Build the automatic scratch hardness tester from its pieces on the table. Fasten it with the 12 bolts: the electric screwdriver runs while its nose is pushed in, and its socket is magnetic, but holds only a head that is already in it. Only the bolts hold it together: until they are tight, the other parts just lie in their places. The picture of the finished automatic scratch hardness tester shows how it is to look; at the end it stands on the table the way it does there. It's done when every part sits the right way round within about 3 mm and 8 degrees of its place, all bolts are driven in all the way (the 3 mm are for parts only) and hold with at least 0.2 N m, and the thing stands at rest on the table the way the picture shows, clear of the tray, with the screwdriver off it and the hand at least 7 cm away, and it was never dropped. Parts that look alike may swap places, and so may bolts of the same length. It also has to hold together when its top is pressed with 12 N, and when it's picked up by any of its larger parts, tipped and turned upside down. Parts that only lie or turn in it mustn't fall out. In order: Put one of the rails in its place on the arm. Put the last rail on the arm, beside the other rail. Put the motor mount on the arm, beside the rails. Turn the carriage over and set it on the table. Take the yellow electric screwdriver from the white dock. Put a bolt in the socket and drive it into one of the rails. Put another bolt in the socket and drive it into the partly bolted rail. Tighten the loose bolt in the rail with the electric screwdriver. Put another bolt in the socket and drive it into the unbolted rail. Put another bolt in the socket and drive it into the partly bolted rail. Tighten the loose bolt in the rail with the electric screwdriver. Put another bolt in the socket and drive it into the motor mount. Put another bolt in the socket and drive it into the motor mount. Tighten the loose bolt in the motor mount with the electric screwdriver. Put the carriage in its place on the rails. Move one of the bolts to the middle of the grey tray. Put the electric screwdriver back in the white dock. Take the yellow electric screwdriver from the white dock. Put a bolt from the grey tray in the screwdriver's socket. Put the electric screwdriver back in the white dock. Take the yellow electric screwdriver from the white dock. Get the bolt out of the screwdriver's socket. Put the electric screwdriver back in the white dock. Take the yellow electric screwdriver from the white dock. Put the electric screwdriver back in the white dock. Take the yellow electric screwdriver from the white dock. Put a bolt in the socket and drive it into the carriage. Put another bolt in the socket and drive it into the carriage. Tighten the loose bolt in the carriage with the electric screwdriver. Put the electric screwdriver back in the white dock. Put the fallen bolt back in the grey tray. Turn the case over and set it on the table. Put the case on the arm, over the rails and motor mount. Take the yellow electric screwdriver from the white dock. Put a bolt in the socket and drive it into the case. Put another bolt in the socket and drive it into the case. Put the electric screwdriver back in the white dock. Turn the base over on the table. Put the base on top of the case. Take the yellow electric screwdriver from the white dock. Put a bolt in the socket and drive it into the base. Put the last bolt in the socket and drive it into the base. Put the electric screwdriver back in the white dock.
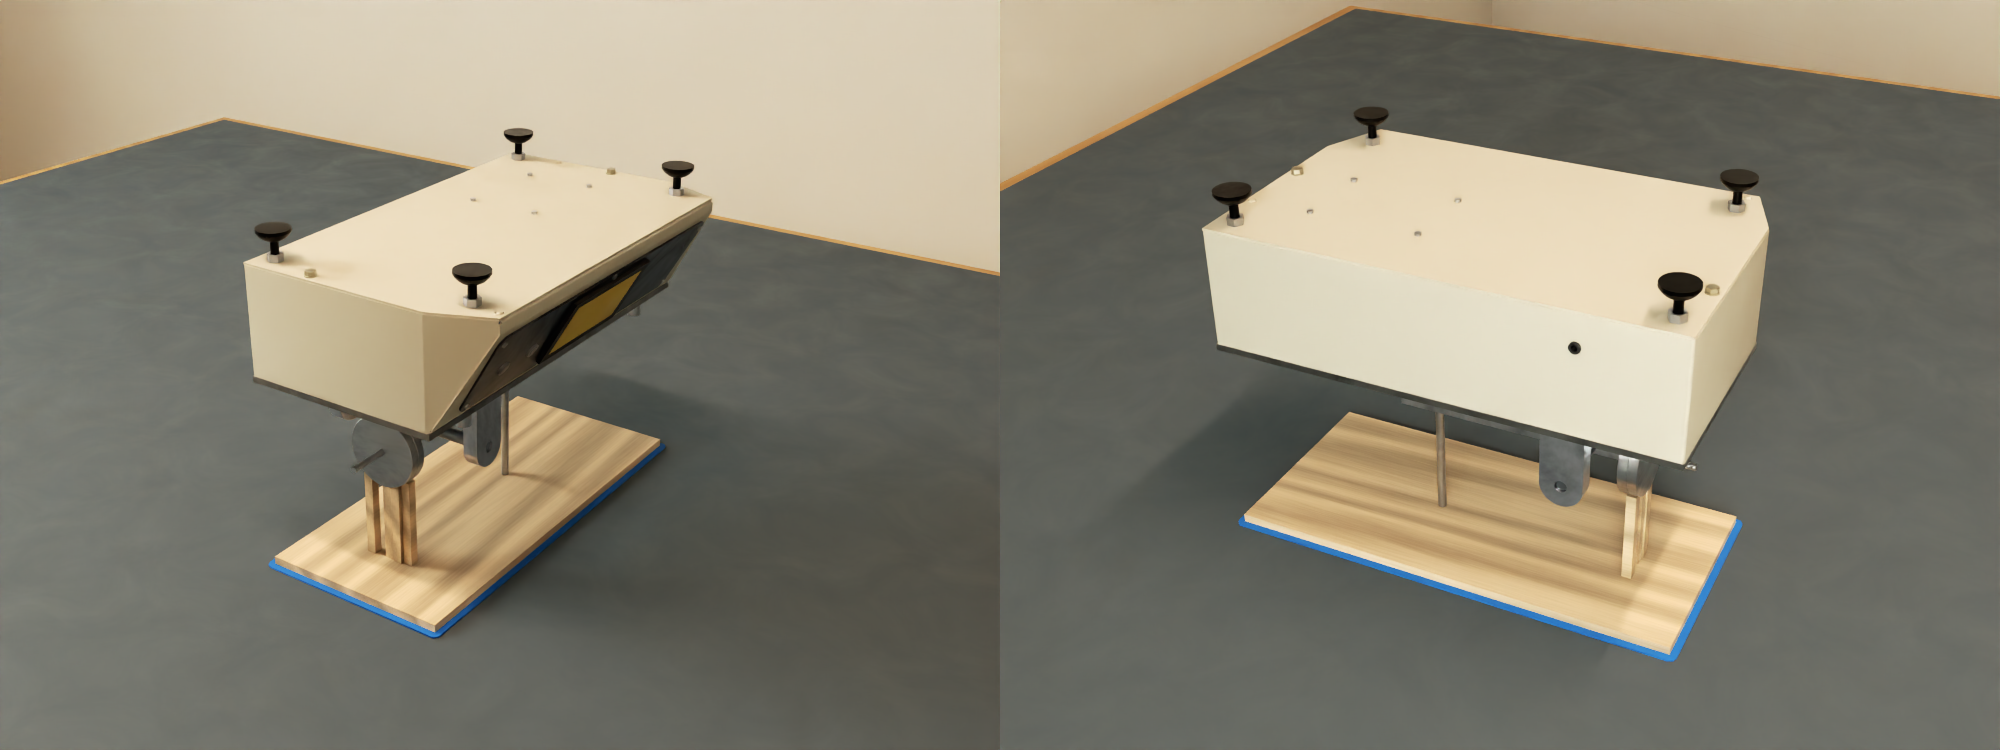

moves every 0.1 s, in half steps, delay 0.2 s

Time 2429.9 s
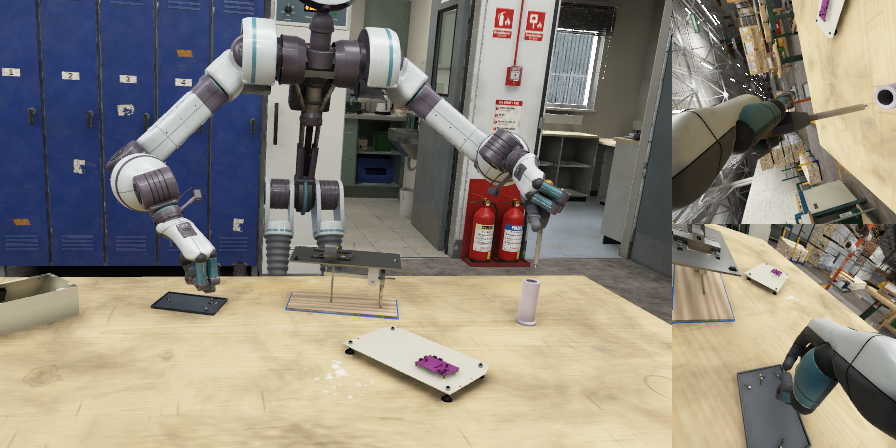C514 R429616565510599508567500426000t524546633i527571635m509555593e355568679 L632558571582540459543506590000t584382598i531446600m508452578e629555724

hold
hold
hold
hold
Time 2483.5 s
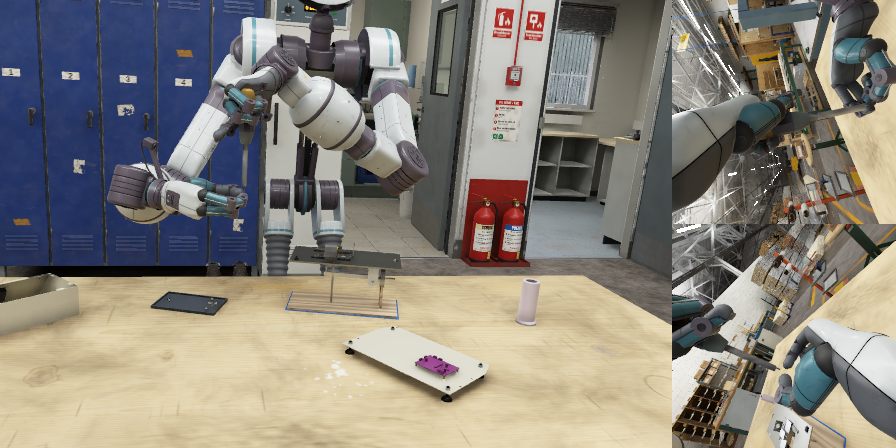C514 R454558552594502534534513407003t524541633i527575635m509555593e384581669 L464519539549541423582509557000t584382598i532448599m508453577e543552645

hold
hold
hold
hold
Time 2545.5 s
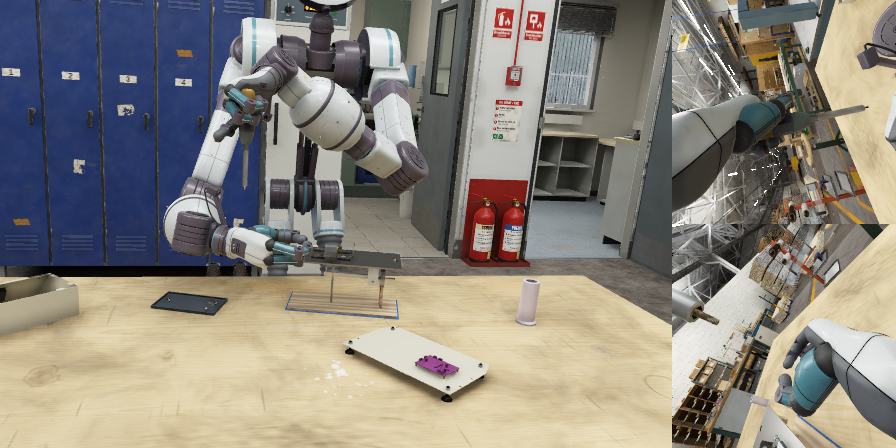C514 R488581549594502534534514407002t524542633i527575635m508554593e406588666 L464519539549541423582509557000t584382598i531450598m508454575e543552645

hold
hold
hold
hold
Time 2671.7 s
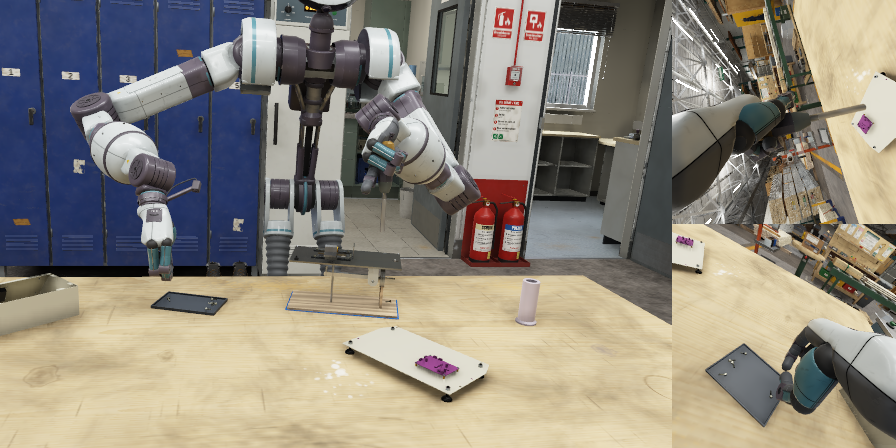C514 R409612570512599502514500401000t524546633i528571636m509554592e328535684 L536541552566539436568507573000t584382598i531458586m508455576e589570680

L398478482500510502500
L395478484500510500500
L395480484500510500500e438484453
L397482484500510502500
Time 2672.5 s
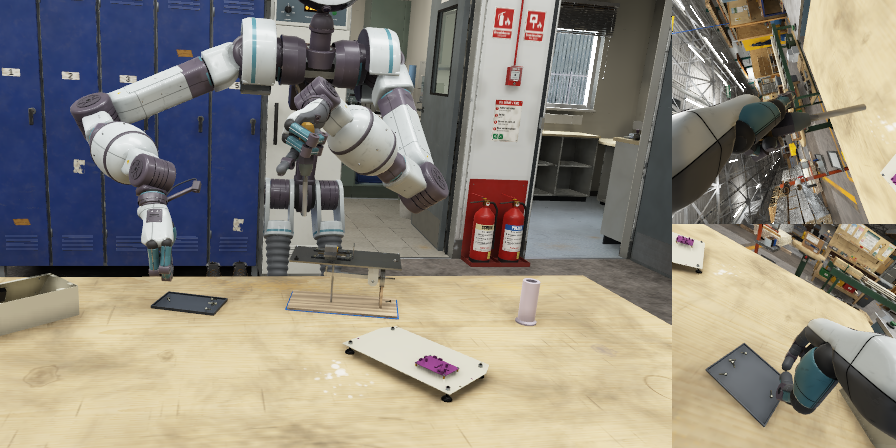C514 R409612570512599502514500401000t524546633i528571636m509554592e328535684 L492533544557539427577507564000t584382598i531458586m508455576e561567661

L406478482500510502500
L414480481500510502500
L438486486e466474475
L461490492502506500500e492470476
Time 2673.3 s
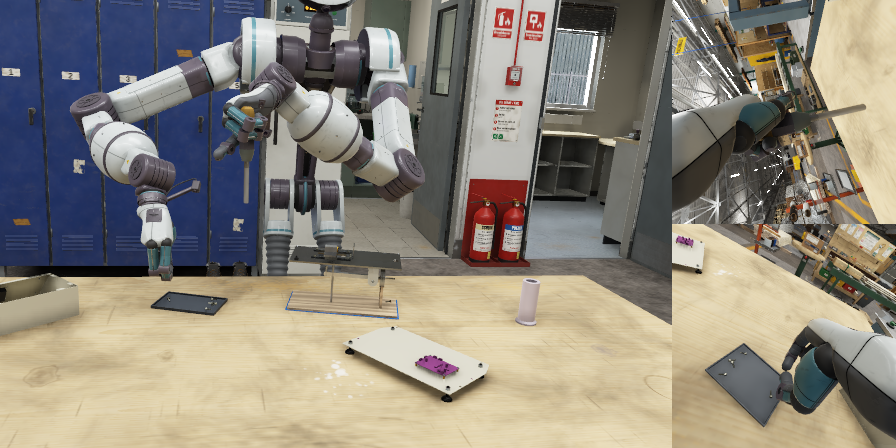C514 R409612570512599502514500401000t524546633i528571636m509554592e328535684 L464527538550539422582507557000t584382598i531458586m508455576e542557649

hold
hold
hold
hold
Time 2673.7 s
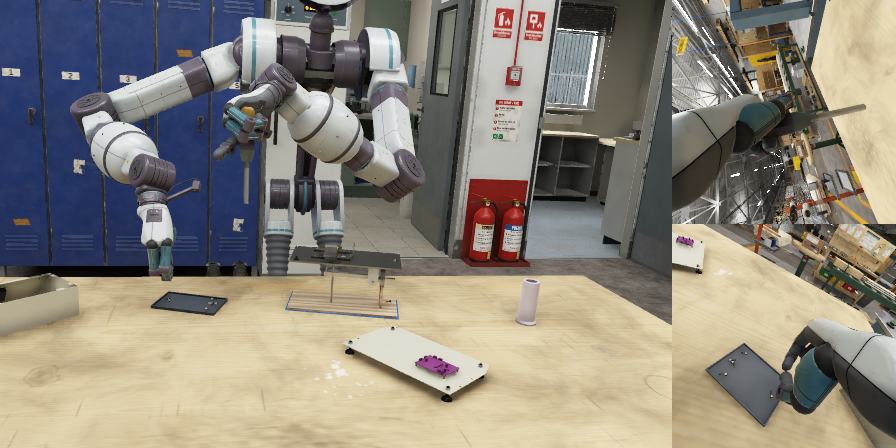C514 R409612570512599502514500401000t524546633i528571636m509554592e328535684 L464527538550539422582508556000t584382598i531458586m508455576e542558649

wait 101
R502500500500502500500t500498500i499502500
R507504503500510500500t500497500i499503500
R517508509500520500500
R531516516500534500500
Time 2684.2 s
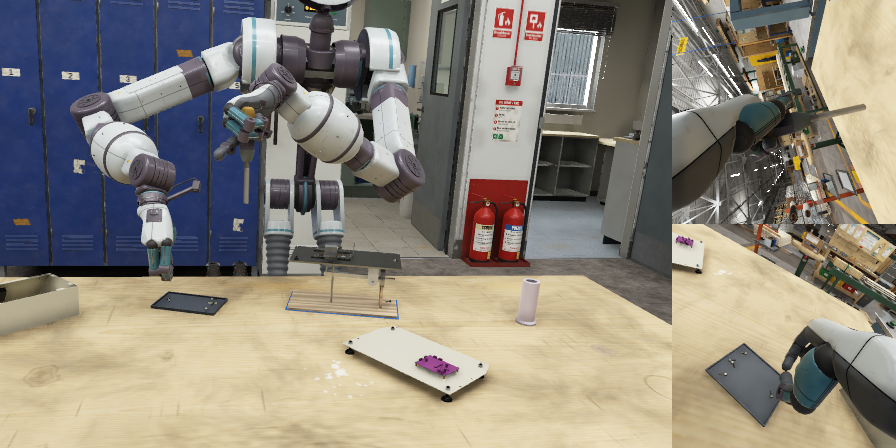C514 R409612570512599502513500401000t524546633i527571636m509554592e328535684 L464527538550539422582508556000t584382598i531458586m508455576e542558649

R543520519500548502500
R551524522500558502500
R555524523500562502500
R555526523500564502500e585602492
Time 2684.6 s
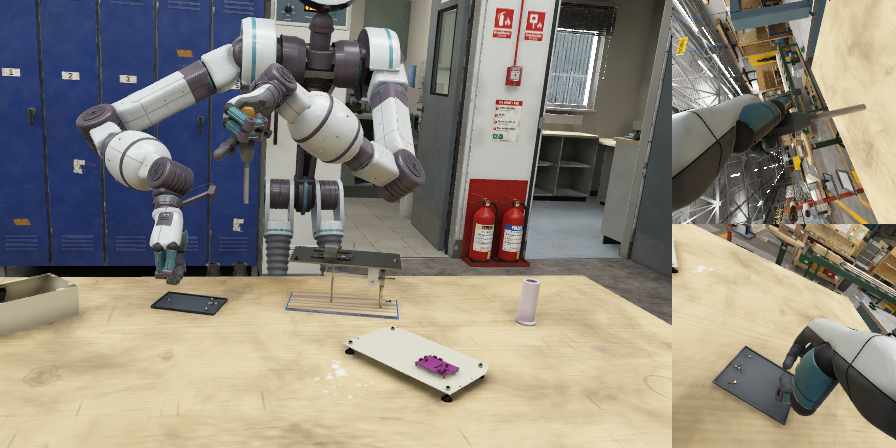C514 R415615572513599499490501401000t524543633i527574636m509554592e334545685 L464527538550539422582508556000t584382598i531458586m508455576e542558649

R553526520500562502500
R548526517499556504500
R540526516501546504500
R526524511502530502500
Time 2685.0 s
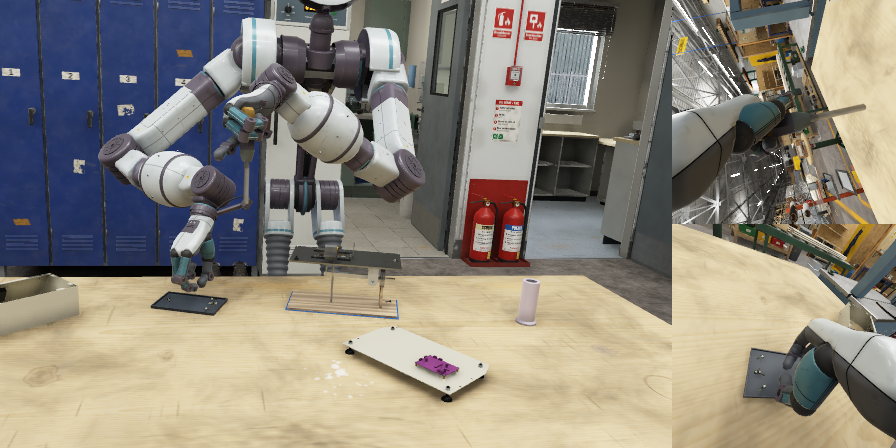C514 R425620577512599494447501415001t524543633i527574636m509554592e350566685 L464528538550539422582508556000t584382598i531458586m508455576e542558649

R515518507500516502500
R506514503
R502510502
R498504498
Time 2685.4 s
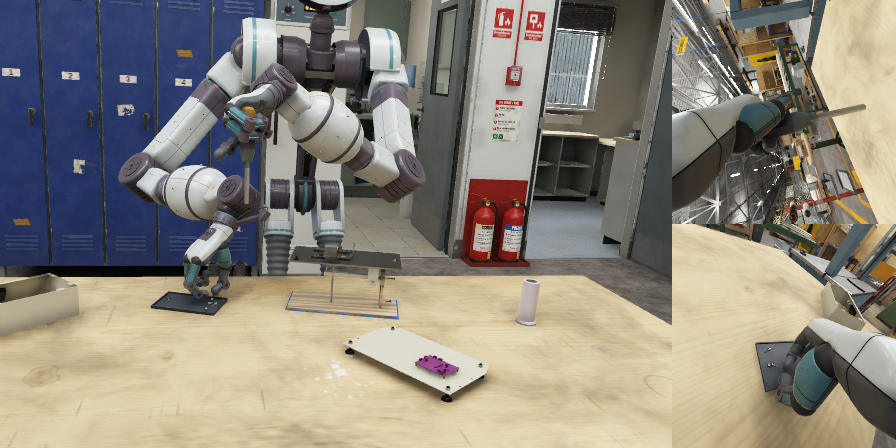C514 R431625579509599491428501430001t524543633i527574636m509554592e363576684 L464527538550539422582508556000t584382598i531458586m508455576e542558649

R497502495
R494500491
R490498488
R490498488e496492491
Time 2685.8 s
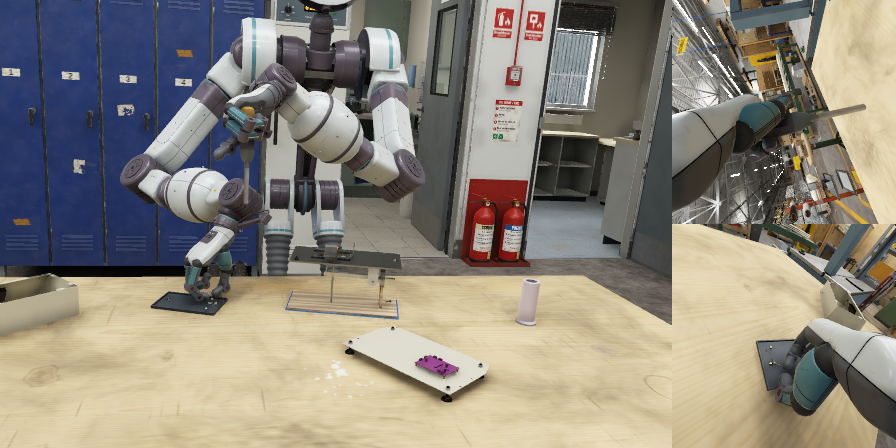C514 R431626579509599491428500431001t524543633i527574636m509554592e363577684 L464527538550539422582508556000t584382598i531458586m508455576e542558649

R490500488
R489500486
R489500486
R488500488
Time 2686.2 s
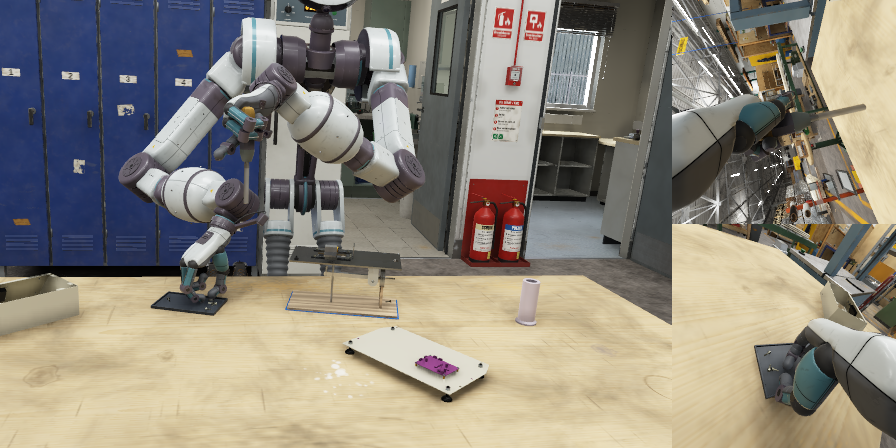C514 R429626576509599491428500431001t524543633i527574636m509554592e362576683 L464527538550539422582508556000t584382598i531458586m508455576e542558649

R488500488
R488498488
R490498488
R493500493
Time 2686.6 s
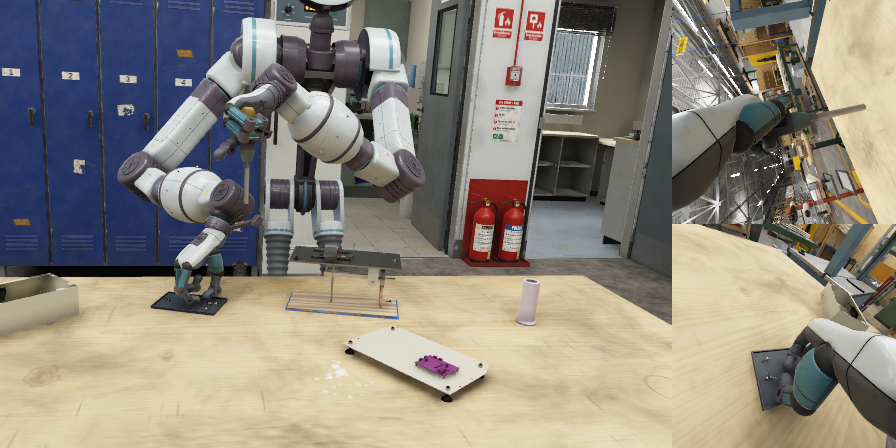C514 R426626573509599491428500431001t524543633i527574636m509554592e362575682 L464527538550539422582508556000t584382598i531458586m508455576e542558649

R495498495
R496494497
R498488498500496500500t500503500i500498500
R498482500500486500500t500503499i500498499
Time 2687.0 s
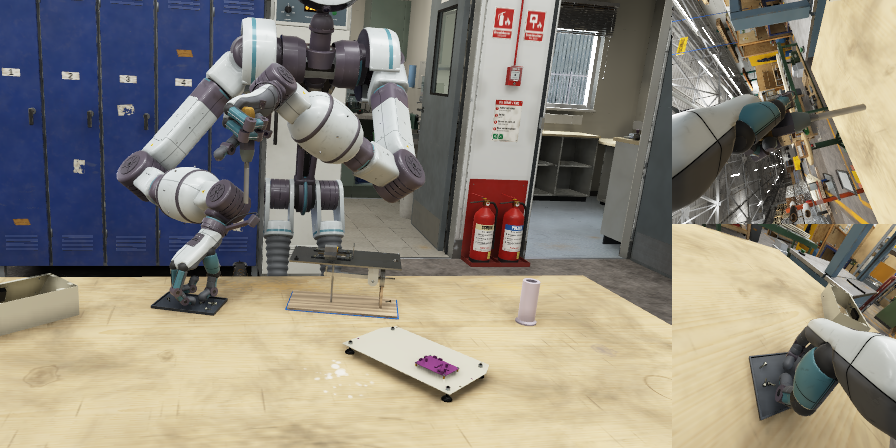C514 R425626571509599491428500431001t524543633i527574636m509554592e362574681 L464528538550539422582508556000t584382598i531458586m508455576e542558649

R496478497500472500500t501505498i501496498m500500498
R493478497500456500500t501507497i501493497m500499496e442450503
R493482497500444500500
R491484494500436498500m500500496
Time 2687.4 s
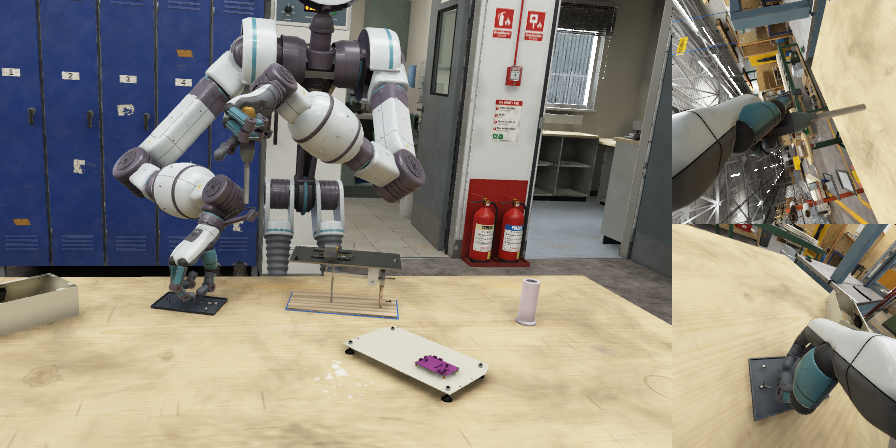C514 R424623571509599492436500423000t524546633i527572635m509554592e358571681 L464527538550539422582508556000t584382598i531458586m508455576e542558649

R493486497500434498500t499496502i499504502m500500503
R491484494500434498500i499504502m500500503e435420498
R491486494501434496500m500500503
R491486492501436496500t500498501m500501502
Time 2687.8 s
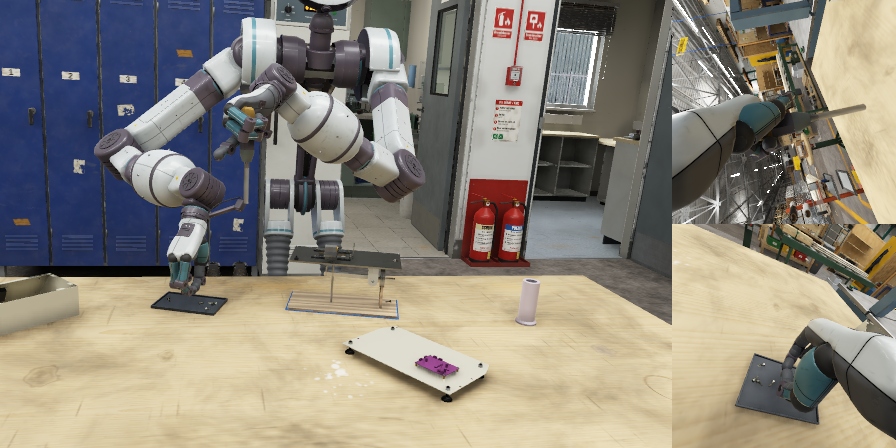C514 R423619570510599497474500403000t525550631i528568634m509554588e344558682 L464527538549539422582508556000t584382598i531458586m508455576e542558649

R491488494501442496500
R493488497499456496500
R494492497499472496500
R498496500500486498500
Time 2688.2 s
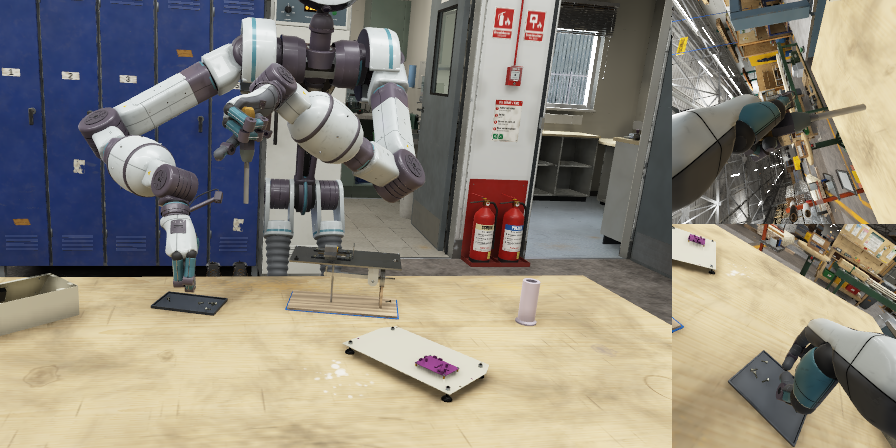C514 R421617569510599503520501402000t524546633i527571635m509554592e335544679 L464527538550539422582508556000t584382598i531458586m508455576e542558649

hold
hold
hold
R500500500
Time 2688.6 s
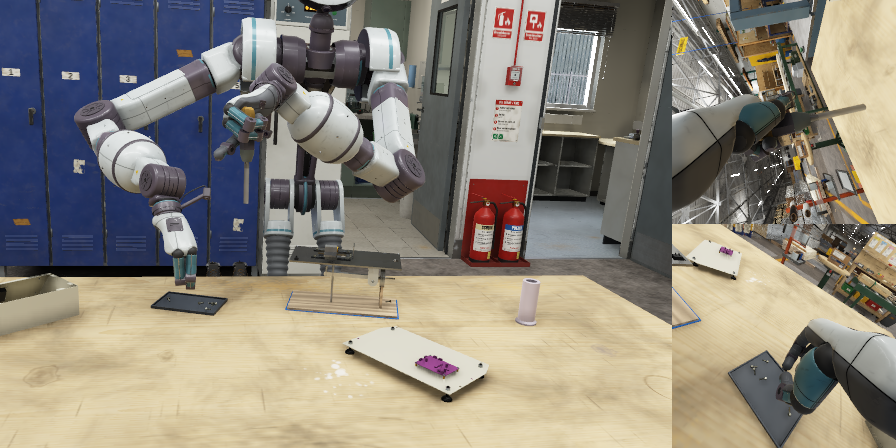C514 R421616569511599504533500405000t524546633i527571635m509554593e333540678 L464527538550539422582508556000t584382598i531458586m508455576e542558649

hold
hold
hold
hold
hold
hold
hold
hold
hold
hold
hold
hold
R500500500
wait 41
R507508505500492500500
R517518509500482500500
R526532513500474500500
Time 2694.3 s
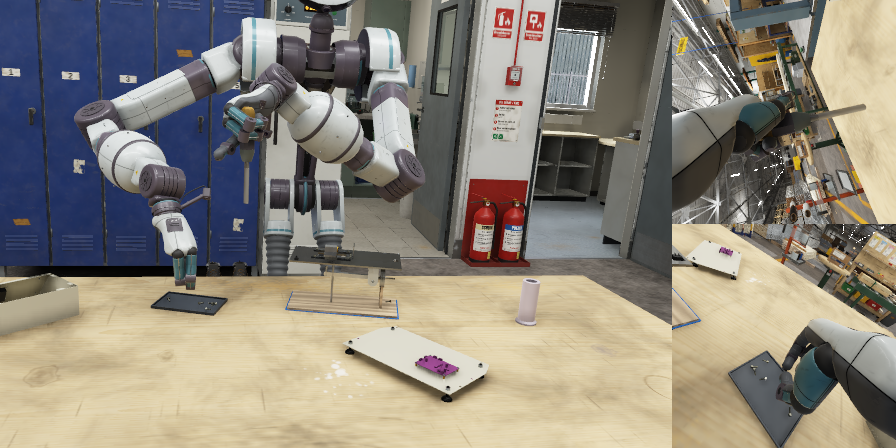C514 R421616569511599504533500406000t524546633i527571635m509554593e333540678 L464527538550539422582508556000t584382598i531458586m508455576e542558649

R530540516500470500500
R524540513500474500500
R515534507500484498500
R507522505
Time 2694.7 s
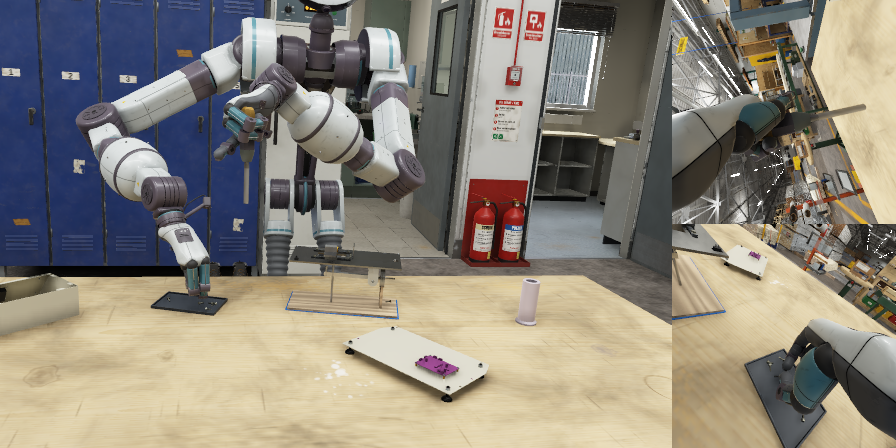C514 R426623572510599506550500414000t524546633i527571635m509554593e335541676 L464528538550539422582508556000t584382598i531458586m508455576e542558649

R501512504500498500500
R500504502
hold
hold
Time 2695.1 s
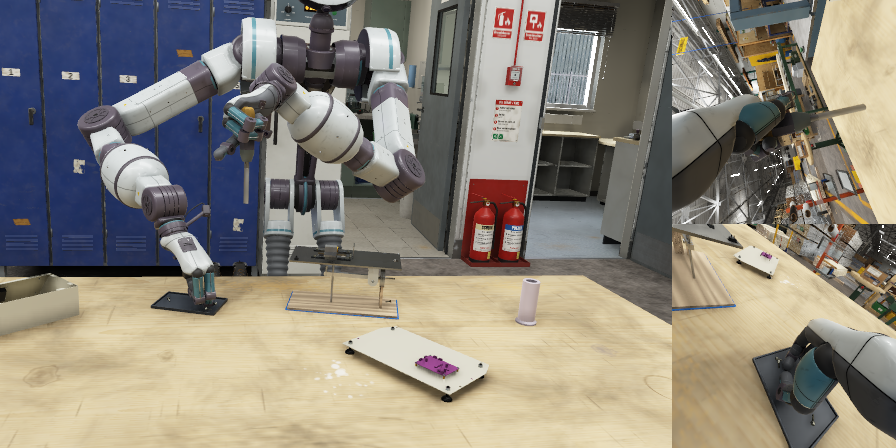C514 R428627573510599507555500416000t524546633i527571635m509554593e337543675 L464527538550539422582508556000t584382598i531458586m508455576e542558649

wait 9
R500502500
R500504500
R500506500
R500508500
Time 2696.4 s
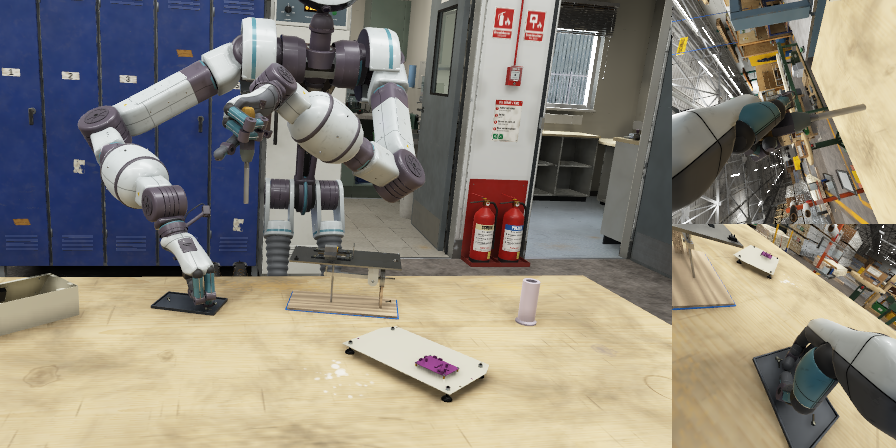C514 R428627573510599507555500416000t524546633i527571635m509554593e337543675 L464527538550539422582508556000t584382598i531458586m508455576e542558649

hold
R500504500t500503501i500497501
Rt500504501i500496501
hold
